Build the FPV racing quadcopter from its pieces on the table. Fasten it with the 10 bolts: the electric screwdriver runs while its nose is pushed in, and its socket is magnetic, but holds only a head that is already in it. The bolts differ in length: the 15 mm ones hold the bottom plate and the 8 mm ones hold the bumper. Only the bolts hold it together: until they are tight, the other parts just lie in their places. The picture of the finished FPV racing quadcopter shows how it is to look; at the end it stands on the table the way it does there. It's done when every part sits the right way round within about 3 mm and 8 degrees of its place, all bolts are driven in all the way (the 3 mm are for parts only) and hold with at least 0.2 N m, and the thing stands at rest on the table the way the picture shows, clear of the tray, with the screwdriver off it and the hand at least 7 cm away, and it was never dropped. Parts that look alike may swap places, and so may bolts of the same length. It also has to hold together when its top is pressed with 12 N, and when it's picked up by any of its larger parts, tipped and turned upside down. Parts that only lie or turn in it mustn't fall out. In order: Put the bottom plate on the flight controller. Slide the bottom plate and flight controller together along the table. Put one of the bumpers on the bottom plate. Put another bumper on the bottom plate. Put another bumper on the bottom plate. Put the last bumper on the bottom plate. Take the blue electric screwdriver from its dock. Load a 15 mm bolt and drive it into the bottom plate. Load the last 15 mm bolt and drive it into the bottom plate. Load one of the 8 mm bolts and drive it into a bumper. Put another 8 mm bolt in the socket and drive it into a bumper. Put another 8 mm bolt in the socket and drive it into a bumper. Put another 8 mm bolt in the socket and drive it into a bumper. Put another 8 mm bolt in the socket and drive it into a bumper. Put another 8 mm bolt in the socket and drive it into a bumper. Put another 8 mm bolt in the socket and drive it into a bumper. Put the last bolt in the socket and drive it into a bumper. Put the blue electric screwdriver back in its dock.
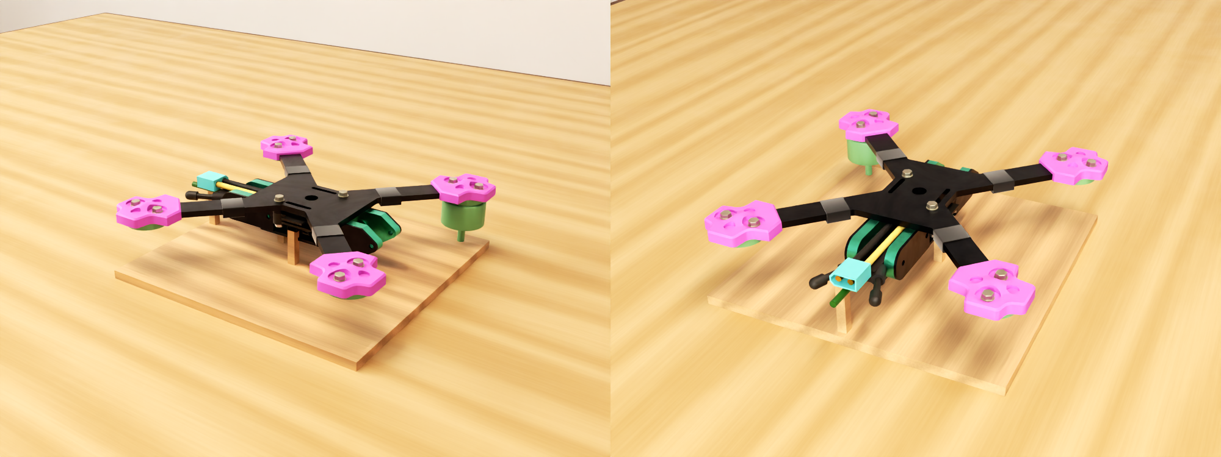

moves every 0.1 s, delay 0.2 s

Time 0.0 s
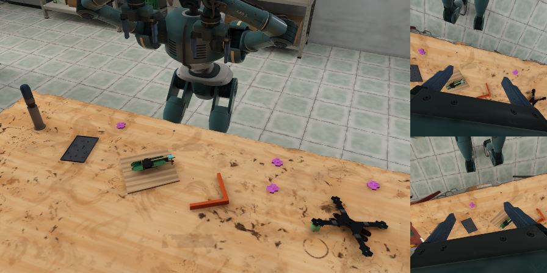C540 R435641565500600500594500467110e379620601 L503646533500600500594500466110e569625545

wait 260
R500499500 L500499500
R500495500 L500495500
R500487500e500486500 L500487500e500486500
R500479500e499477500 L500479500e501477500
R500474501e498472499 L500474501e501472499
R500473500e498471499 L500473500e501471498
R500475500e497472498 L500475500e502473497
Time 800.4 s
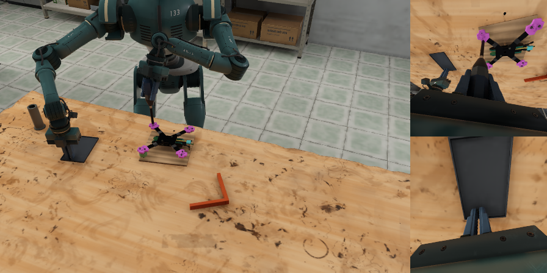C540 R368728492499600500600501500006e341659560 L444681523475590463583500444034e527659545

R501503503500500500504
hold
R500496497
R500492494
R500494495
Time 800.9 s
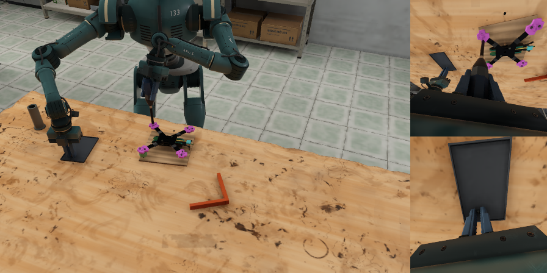C540 R369727493499600500600501500010e341659561 L444681523475590463583500444034e527659545

R500498498
hold
hold
hold
hold
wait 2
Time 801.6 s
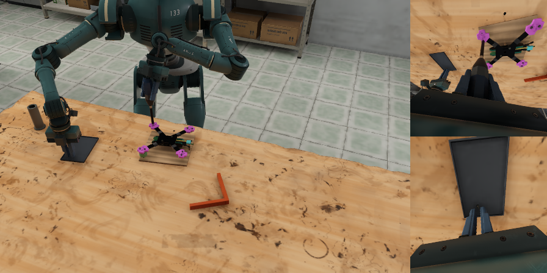C540 R369726492499600500600501500010e341658560 L444681523475590463583500444034e527659545

hold
hold
hold
hold
hold
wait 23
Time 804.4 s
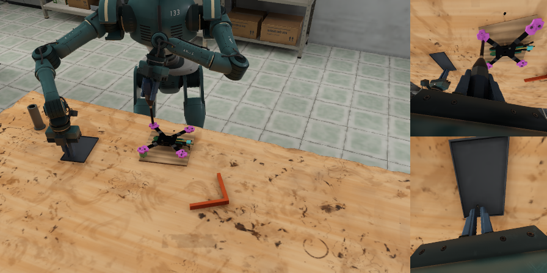C540 R369726492499600500600501500010e341658560 L444681523475590463583500444034e527659545

hold
hold
hold
hold
hold
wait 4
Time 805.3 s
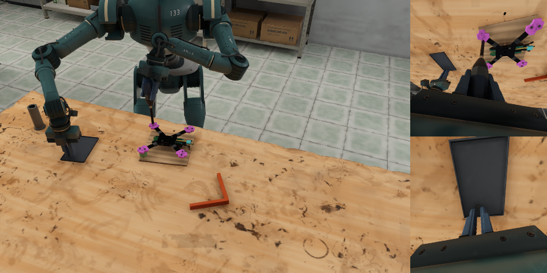C540 R369726492499600500600501500010e341658560 L444681523475590463583500444034e527659545

hold
hold
hold
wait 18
R501502499500498499500
R501505499500496499500 L500500500
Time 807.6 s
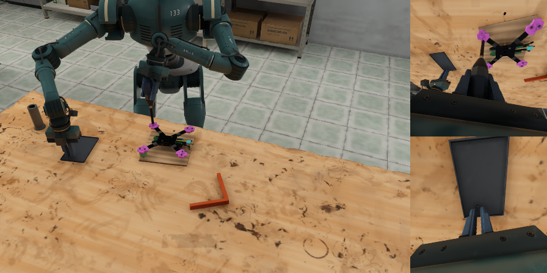C540 R369726492499600500600501500010e341658560 L444681523475590463583500444034e527659545

R501506499
R500505500500499500490 L500501501
L500501501
L500502501
L500502501
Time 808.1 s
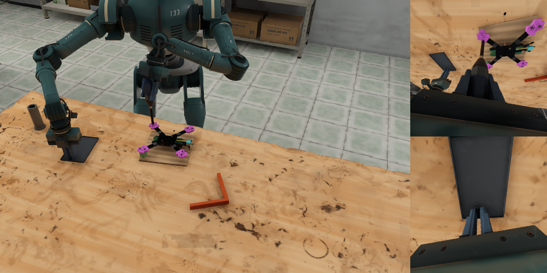C540 R369728491500600500600500504004e342659560 L444682523475590463583500444034e527659545

R500500500 L500502500
L500501500
L500501501
L500501501
hold
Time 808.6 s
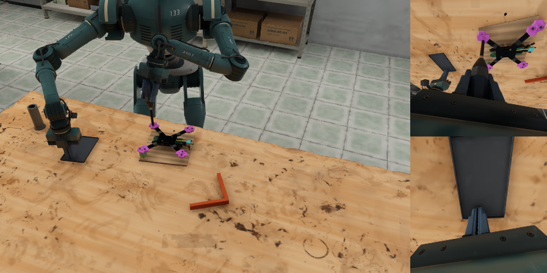C540 R369728491500600500600500504002e342659560 L444683523475590463583500444034e527660546

L500502500
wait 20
L500501500
L500500500
L499499500
L499498501
L500496501
L500496501
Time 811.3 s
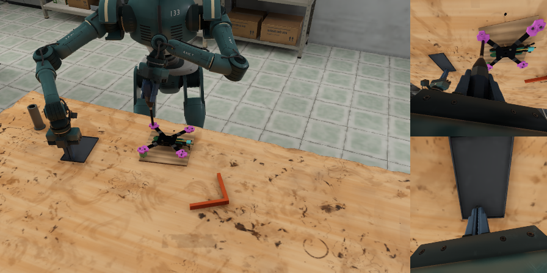C540 R369728491500600500600500504002e342659560 L443683523476590463583500444034e527660546

hold
L499500500
L499501500
L500502500
hold
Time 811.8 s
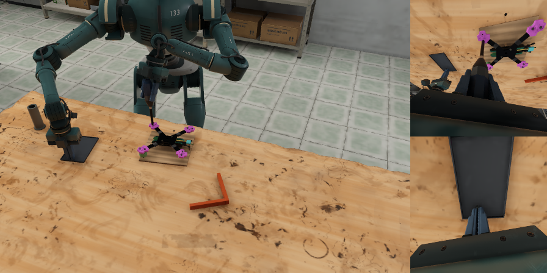C540 R369728491500600500600500504002e342659560 L443683523476590463583500444034e527660545

L501501500
hold
hold
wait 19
L500500500
L500498500
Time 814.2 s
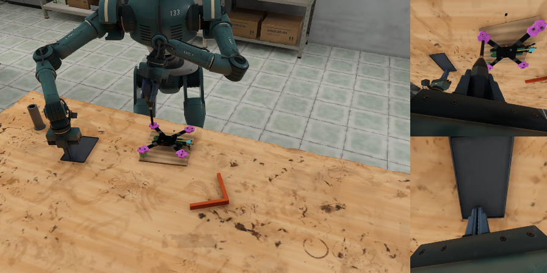C540 R369728491500600500600500504002e342659560 L443683523475589463583500444034e527660546

L501497500
L500496500
L500497500
hold
L500500500
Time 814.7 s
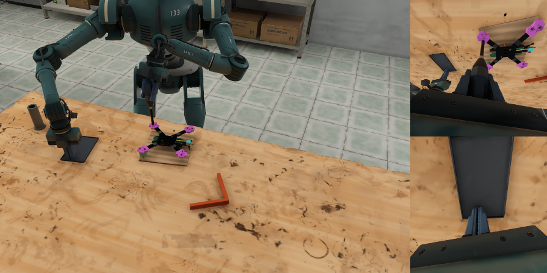C540 R369728491500600500600500504002e342659560 L443682523476590463583500444034e527659545

L500501500
L500502500
L500502500
hold
hold
hold
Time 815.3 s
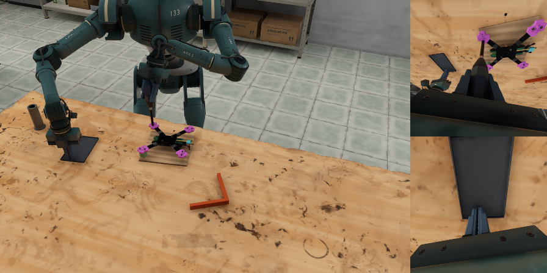C540 R369728491500600500600500504002e342659560 L443684523475590463583500444034e527660546

hold
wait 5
L500500500
L500502500
L500504501
L500505501
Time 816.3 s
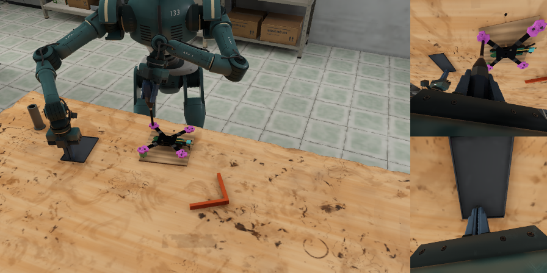C540 R369728491500600500600500504002e342659560 L443684523475590463583500444034e527660546

hold
L500504500
hold
L500504500
hold
